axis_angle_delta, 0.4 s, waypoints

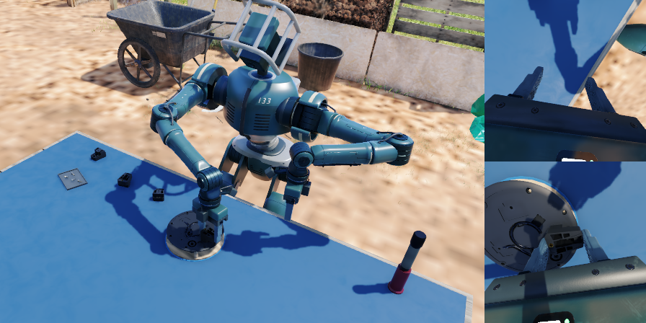R 498 86 70, 6 6 -100, 19 98 7, 56. L 332 287 153, 0 0 -100, -99 -17 0, 74. Base. Camera 1257 552 980, -74 -36 -57, -48 87 7

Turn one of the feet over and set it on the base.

right position: -0.5 0.0 -0.3; rotation: 0.21 0.78 0.58 1.0; gripper: 4.7
left position: 0.0 0.0 0.0
base: 0.0 0.0 0.0
